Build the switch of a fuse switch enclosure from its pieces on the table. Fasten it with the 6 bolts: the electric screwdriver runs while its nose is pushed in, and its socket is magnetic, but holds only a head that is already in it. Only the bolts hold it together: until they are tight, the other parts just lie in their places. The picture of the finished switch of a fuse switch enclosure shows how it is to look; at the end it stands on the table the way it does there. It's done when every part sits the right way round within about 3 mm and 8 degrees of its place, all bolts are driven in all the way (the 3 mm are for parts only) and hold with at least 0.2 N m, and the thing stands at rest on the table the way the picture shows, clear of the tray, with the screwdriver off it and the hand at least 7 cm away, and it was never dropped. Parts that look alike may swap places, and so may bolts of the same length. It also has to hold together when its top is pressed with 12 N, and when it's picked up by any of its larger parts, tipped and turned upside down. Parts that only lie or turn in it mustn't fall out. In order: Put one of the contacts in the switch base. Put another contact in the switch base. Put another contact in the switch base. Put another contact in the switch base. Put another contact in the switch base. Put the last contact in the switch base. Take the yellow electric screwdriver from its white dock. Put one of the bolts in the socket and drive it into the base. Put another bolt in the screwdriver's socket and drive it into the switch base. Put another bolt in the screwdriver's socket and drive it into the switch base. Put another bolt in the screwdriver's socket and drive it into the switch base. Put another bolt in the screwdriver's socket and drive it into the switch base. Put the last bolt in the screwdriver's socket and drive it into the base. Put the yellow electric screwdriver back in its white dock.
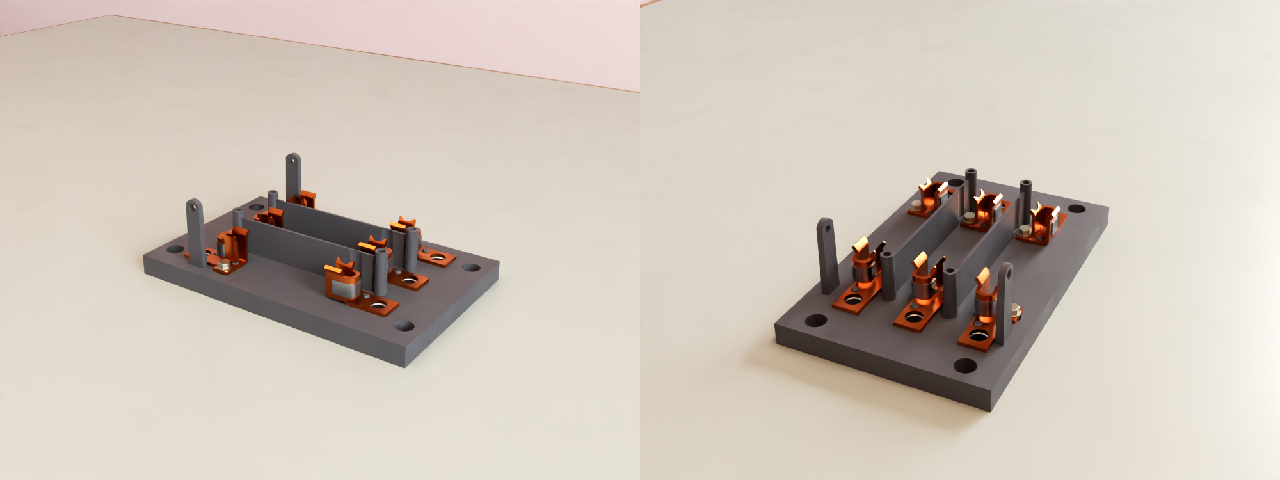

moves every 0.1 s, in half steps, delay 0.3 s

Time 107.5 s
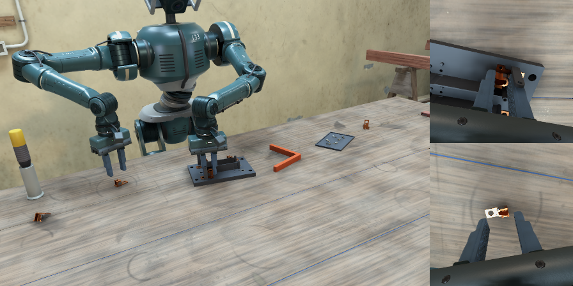C523 R413620481500600501433501426036e351541513 L486626482500600500403500477018e527568545

hold
L500490500
L499468502
L499446502
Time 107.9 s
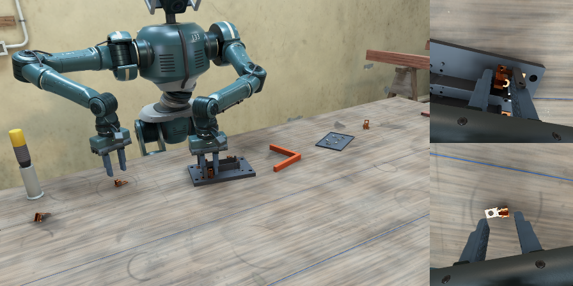C523 R413620481500600501433501426036e351541513 L486626483500600500403500476026e527568545

L501432498
L510430503501502498500
L528438516502504501500
L551456529502504501505
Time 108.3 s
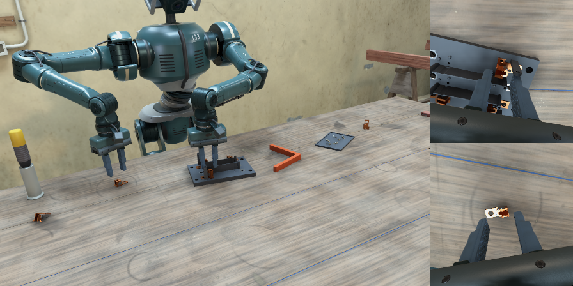C523 R413620481500600501433501426036e351541513 L486616483500600500403500476026e529563545

L571480540500506500500
L585494545500508500500
L592500545502510501500
L594498544502510501504
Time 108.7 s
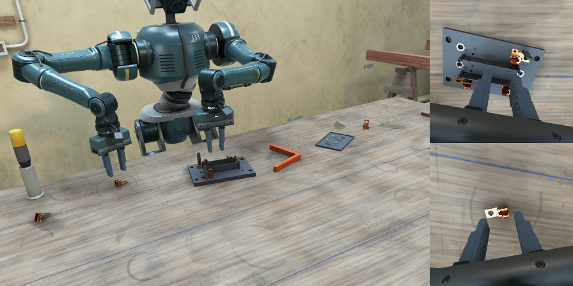C523 R413620481500600501433501426036e351541513 L494607487500600500402500478026e536560546

L598498546501508498500
L597498548501508498500
L595500547502508501500
L595498547502508501500
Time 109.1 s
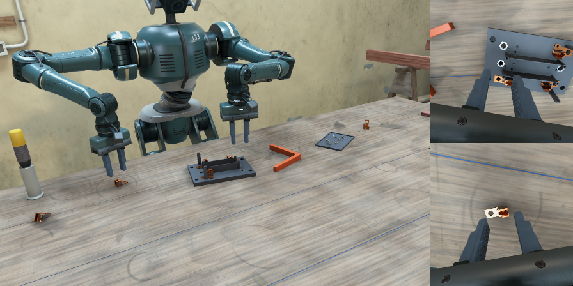C523 R413620481500600501433501426036e351541513 L513606497500600500401500485030e554561557

L594496549500510500500
L596494550500510500505
L595498551501508498500
L593498550501508498500
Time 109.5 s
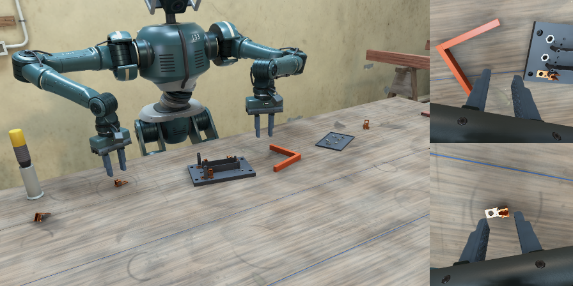C523 R413620481500600501433501426036e351541513 L534606507500600500400500491030e568560571

L592494549500508500500
L593492548502508501500
L594494546502510501500
L596498545500510500500
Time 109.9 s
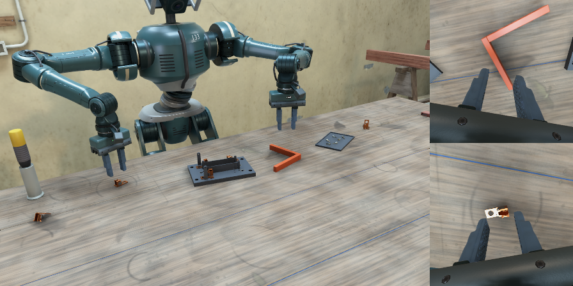C523 R413620481500600501433501426036e351541513 L554605518500600500400500498035e578559586

L595498547500508500500
L594498549501508498500
L594498546501508498500
L593496543500508500500
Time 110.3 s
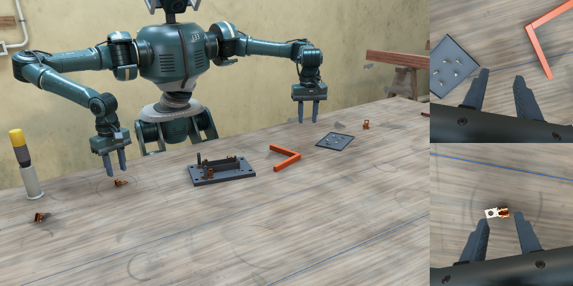C523 R413620481500600501433501426036e351541513 L575604528499600500400499505035e583557601

L593494543500508500500
L592494545500508500500
L591496547500510500500
L591498547499510497500
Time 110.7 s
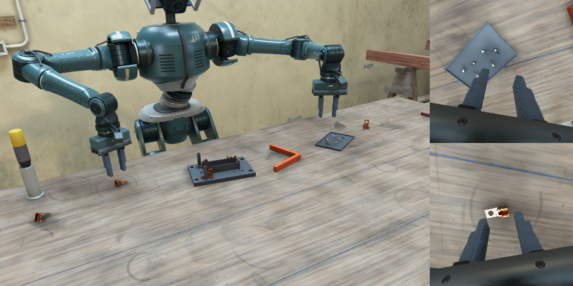C523 R413620481500600501433501426036e351541513 L595603538499600500401499511035e585555611

L591500547499508497500
L590500548500508500500
L593498550500508500500
L593496550501510498500
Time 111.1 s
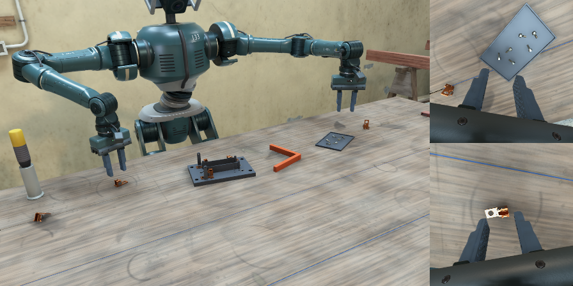C523 R413620481500600501433501426036e351541513 L615602547500600500402500518035e586553616

L590494548501510498500
L582494542501508498500
L563494531
L539498520501504498500
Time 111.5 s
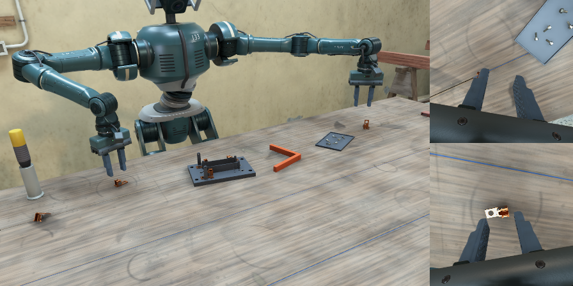C523 R413620481500600501433501426036e351541513 L634602558499600500403499524035e586552616

L518498508
L506500501
hold
hold
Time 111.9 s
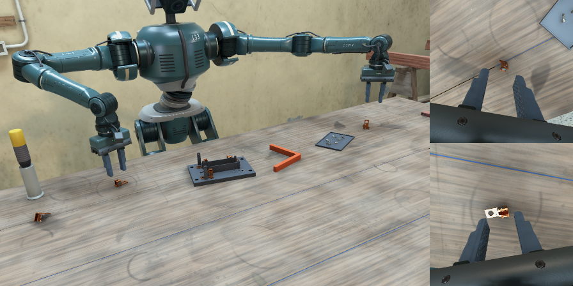C523 R413620481500600501433501426036e351541513 L646601564499600500404499528035e585551608

hold
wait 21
R500506500500500500494
R500522500
R499536497500502500500
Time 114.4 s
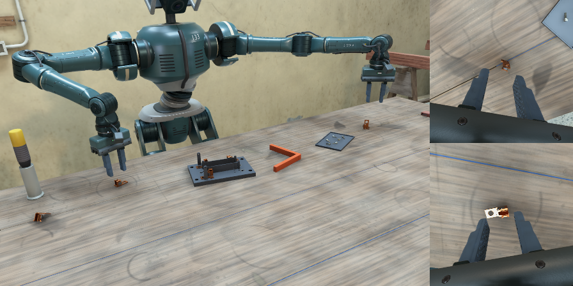C523 R413620481500600501433501426036e351541513 L646601564500600500404500528035e585551608

R498536499
R500532500e505518496
R502528501 Le499498502
R500520500e504510497
